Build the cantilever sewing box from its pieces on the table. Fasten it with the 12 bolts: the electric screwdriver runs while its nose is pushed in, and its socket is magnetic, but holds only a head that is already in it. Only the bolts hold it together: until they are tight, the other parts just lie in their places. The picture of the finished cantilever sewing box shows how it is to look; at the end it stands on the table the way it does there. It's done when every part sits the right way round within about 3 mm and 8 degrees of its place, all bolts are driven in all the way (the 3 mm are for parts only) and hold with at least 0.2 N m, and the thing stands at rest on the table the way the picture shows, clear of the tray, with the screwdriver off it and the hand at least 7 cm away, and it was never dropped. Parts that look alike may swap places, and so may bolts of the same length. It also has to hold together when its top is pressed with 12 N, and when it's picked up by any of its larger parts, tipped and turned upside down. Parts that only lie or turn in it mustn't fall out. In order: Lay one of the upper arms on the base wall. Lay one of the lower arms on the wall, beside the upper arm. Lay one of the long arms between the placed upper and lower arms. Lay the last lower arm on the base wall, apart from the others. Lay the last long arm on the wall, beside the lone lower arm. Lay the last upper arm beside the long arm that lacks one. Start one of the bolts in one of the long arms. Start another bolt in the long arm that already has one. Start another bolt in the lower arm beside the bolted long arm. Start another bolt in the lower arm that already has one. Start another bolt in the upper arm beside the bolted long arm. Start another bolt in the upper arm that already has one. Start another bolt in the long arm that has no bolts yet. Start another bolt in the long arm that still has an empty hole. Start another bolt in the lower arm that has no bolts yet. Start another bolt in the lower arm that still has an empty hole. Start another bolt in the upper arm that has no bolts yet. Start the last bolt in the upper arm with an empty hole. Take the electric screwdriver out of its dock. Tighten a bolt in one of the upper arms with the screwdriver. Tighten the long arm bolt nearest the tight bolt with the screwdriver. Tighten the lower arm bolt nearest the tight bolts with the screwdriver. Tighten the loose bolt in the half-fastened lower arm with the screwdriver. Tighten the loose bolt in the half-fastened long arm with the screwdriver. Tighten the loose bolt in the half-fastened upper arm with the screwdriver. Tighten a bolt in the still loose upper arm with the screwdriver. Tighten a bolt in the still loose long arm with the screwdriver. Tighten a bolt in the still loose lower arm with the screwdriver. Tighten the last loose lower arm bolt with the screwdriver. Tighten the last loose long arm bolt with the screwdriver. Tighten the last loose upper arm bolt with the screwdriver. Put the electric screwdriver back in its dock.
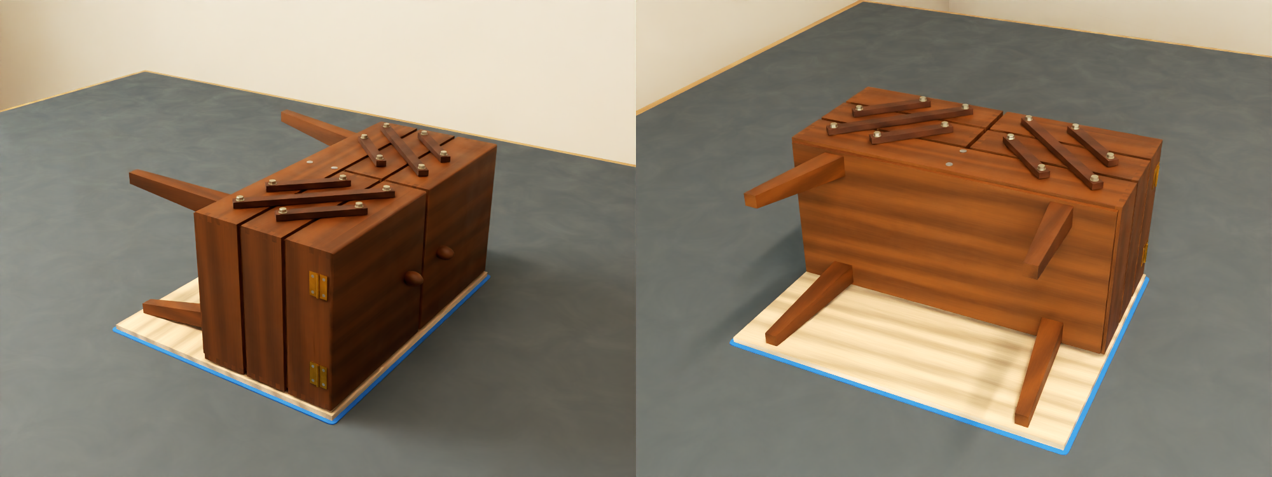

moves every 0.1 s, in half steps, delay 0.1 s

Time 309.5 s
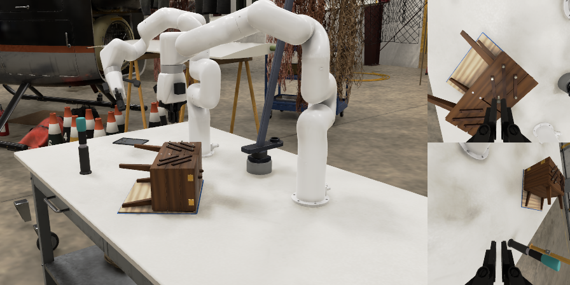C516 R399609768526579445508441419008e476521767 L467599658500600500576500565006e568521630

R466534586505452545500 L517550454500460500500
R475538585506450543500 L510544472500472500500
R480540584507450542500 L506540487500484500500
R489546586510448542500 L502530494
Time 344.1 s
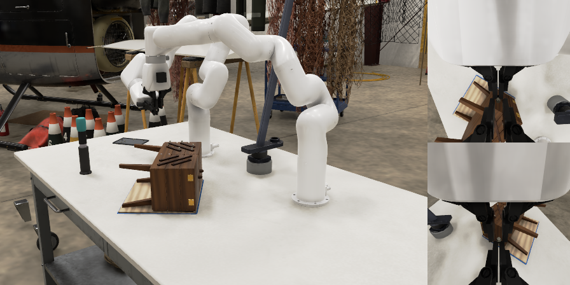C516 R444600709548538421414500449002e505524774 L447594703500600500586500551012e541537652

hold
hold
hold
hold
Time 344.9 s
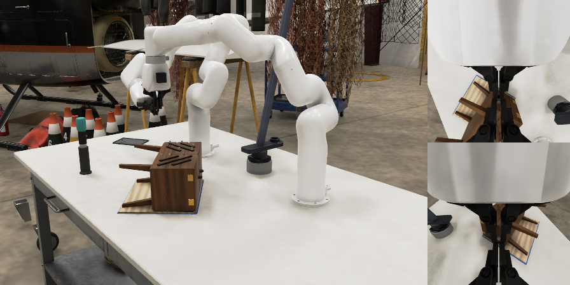C516 R444600709548538421414500448002e505524774 L447594703500600500586500551006e541537652

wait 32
R498500499500500500514
R498500499500500500503
hold
R496500507
R489500520
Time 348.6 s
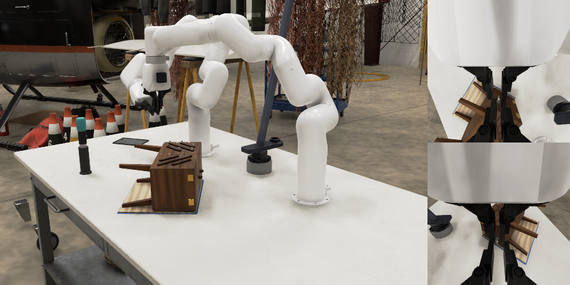C516 R443600709548538421414500448012e504524774 L447594703500600500586500551006e541537652

R478502539501502498500
R465506559504502498500
R458512577514502496500 L503500490
R455520587529504493500 L508502478
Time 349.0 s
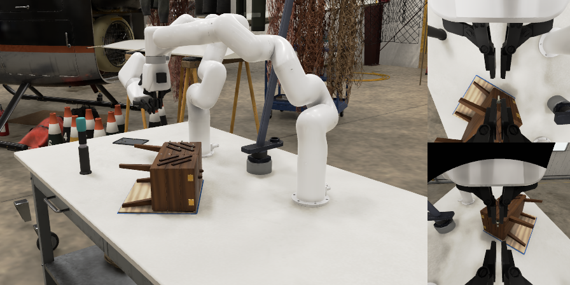C516 R438601718547539421414501450008e501523773 L447594703500600500586500551006e541537652

R457530594542506490500 L509500454
R461536595550510489500 L511502429
R462540598556512489500 L512502406
R460542596559516488500 L512506396
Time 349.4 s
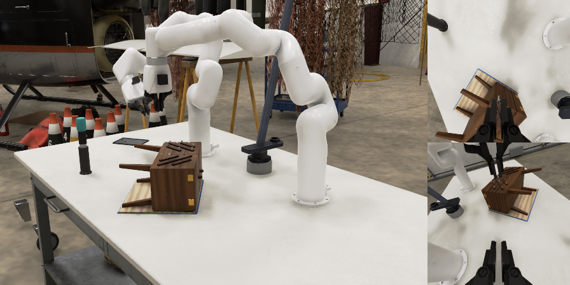C516 R430607738546558432411522459008e494521769 L450595691500600500586500551006e545533647

R464544595557518490500 L512508391
R464542595556518494500 L510508387
R463542596559520497500 L511506385500498500500
R463538593558522498500 L510508392500494500500
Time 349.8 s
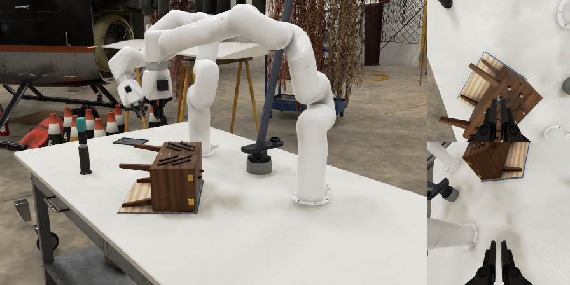C516 R422616758543578454410540484008e489521767 L452596668499600500586501551006e553526638

R460538596557524500500 L511512395500488500500
R459538598557524503500 L509514391500482500500
R460540596556524504500 L507516390500474500500
R459538598555526509500 L509520391500466500500
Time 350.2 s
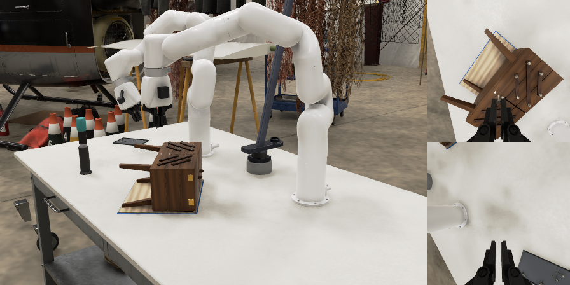C516 R414624778537591481410540516008e483520765 L454599646499600500580500560006e559524632

R461540595555526511500 L512524394500452500500
R461540592555526514500 L512526396500440500500
R462542588553526515500 L510526405500438500500
R464540589550526518500 L507526415500444500500
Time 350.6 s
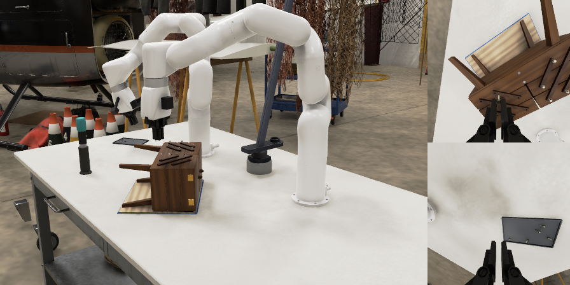C516 R406633798530595510414522546008e476521764 L456604623500600500553500585006e561523628

R469544583545524518500 L503532436498456499500
R473546571539518516500 L501538457498470499500
R482548545527512511500 L500534482500486500500
R489546522514506509500 L499522492499494502500
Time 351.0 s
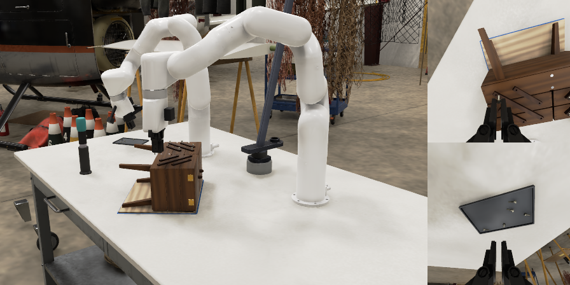C516 R400642814524591533422498562008e466523764 L457611612500600500527500596006e560523626

R495538506 L501510498
R497526500
R497514497502498501500
hold
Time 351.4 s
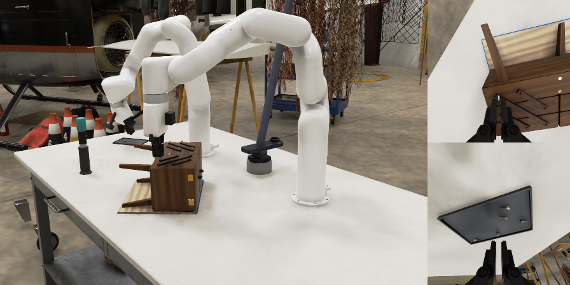C516 R399648816523591536423494563008e459525764 L457613611500600500526500597006e559523626

R498500499
hold
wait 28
R503504505 L504504498
R508508512 L511508496
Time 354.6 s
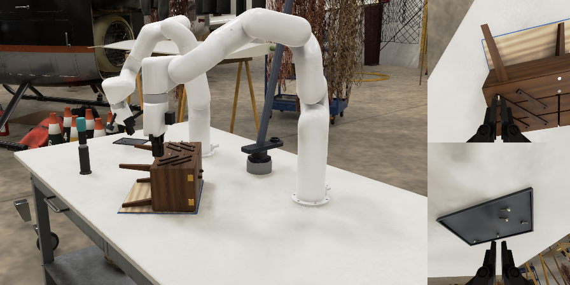C516 R399649816522590537423493563008e459525764 L457613611500600500526500597006e559523626

R515512517 L517510495
R513514516500498500500 L518510494
R515516517 L514512496
R516516515500498500500 L508512496
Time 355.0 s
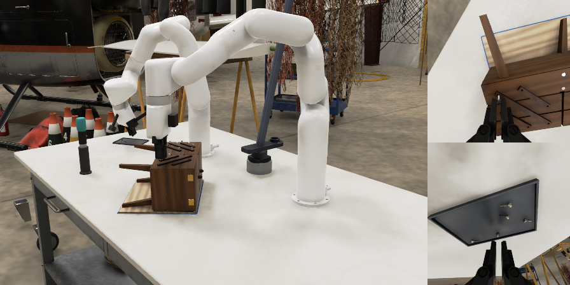C516 R401651819522590537422494563008e458525765 L460615610500600500526501597006e561523626

R511514514 L502510501
R506512508 L500508500
R503510505 L497506500
R500510500
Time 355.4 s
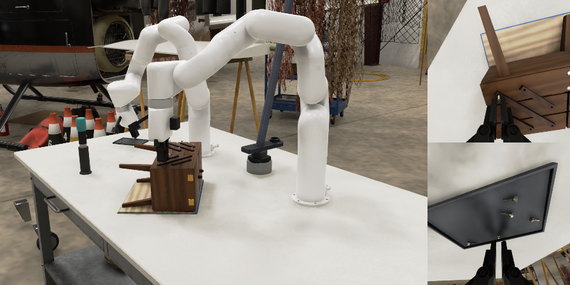C516 R403654822522590537422494562008e456526765 L461617610500600500526500597006e561523626

R500510500
R500506500 L500498497
R499504502 L501498498
L503500500
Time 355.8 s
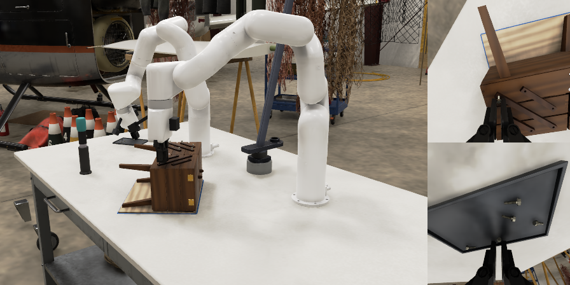C516 R403656822522590537422494562008e455527766 L460617610500600500526500597006e561523626

R500502500
R500502500 L499502504
L496500502
L497502497
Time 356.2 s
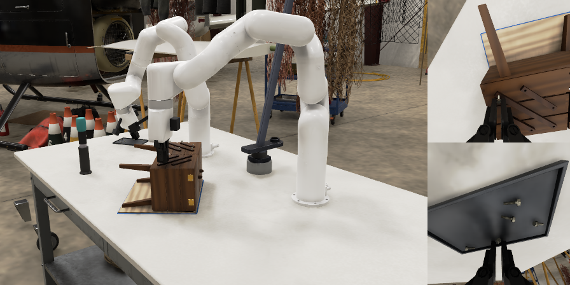C516 R403656822522590537422494562008e454527766 L461617610500600500526500597006e561523626

hold
L501502498
hold
L500502503
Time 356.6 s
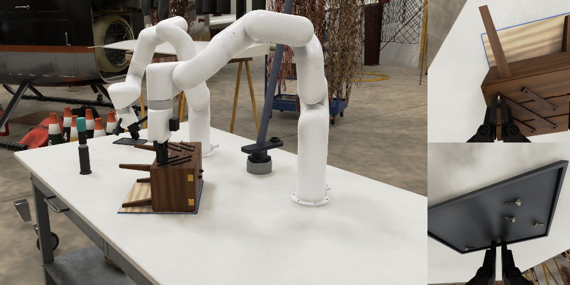C516 R403656822522590537422494562008e454527766 L460617609500600500526500597006e561523626

hold
hold
hold
hold
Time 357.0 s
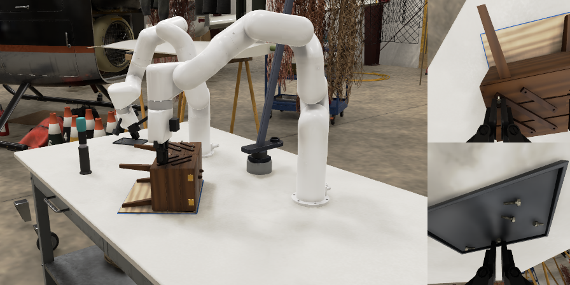C516 R403656822522590537422494562008e454527766 L460618610500600500526500597006e561523626

hold
R500502500500500500492
L500502500
hold
L502504501
hold
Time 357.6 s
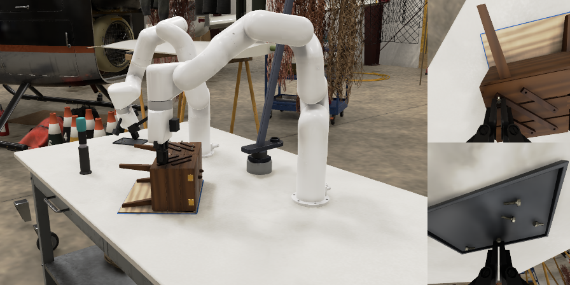C516 R403656822522590537422494562002e454527766 L460618610500600500526500597006e561523626

L502502501
L500502500
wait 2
L501502498
L503502500
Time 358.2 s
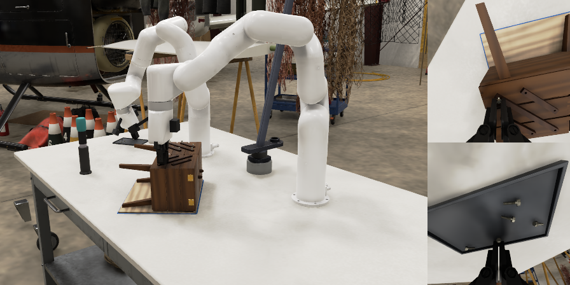C516 R403656822522590537422494562002e454527766 L461618610500600500526500597006e561523626

L502502501
R500500500 L499502502
R500492500
R500478500 L500502497
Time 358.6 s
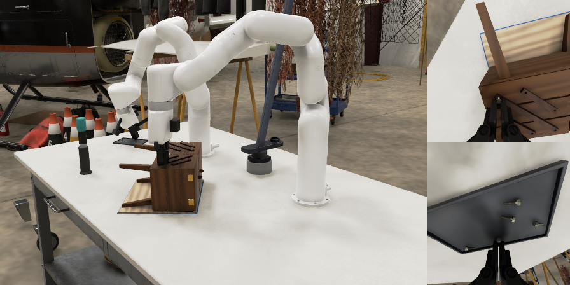C516 R403656822522590537422494562002e454527766 L461618610500600500526501597006e561523626

R499462502 L501502498
R497454503 L503502500
R499456502500500500500 L502504501
R499464502 L499504502
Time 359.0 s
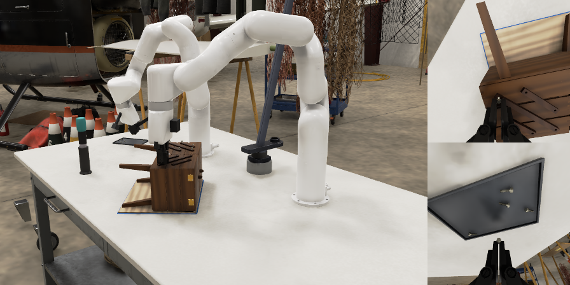C516 R403648822521591537422493562002e460524765 L461618610499600500526501597006e561523626

R502474501 L500504500
R502486501
R500494500 L504504501
hold
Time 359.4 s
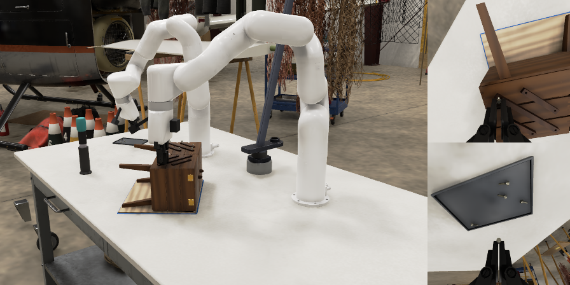C516 R403644822521591537422493562002e465523765 L461618610499600500526501597006e561523626

L502504501
L499506502
hold
L500506500
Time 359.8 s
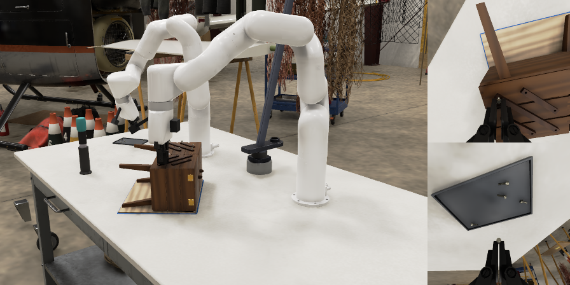C516 R403643822521590537422493562002e465523765 L461618610499600500526501597006e561523626

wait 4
L501502498
L503502500
L503502500
L503502500
L502502501
L500502503
L497502503
L496502502
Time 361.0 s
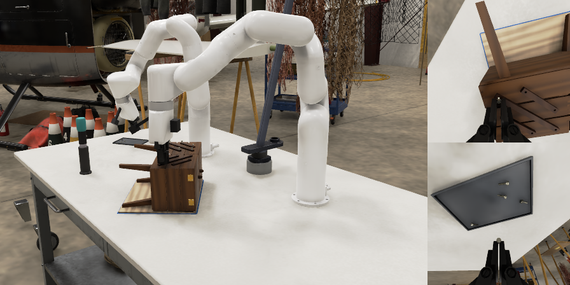C516 R403644822521590537422493562002e465523765 L461618610499600500526501597006e561523626

L498502499
hold
L503502497
L504502498
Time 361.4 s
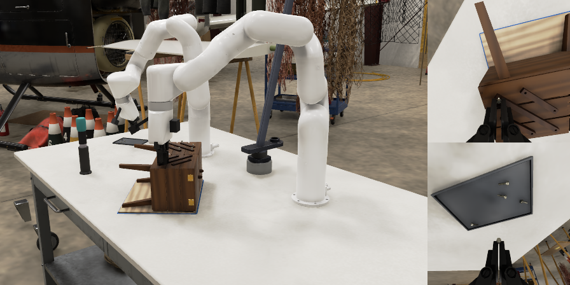C516 R403644822521590537422493562002e465523765 L461619610500600500526500597006e561523626

L504502501
L502502501
L499502502
L497502500
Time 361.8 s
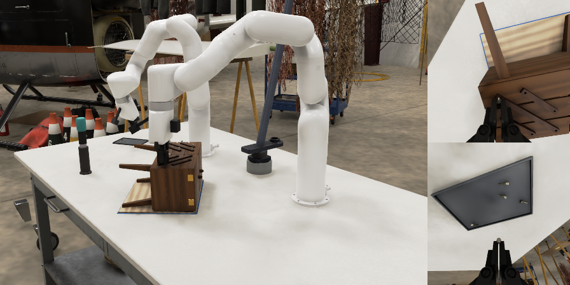C516 R403644822521590537422493562002e465523765 L461619610499600500526501597006e561523626

L501502498
hold
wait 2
L503504500
hold
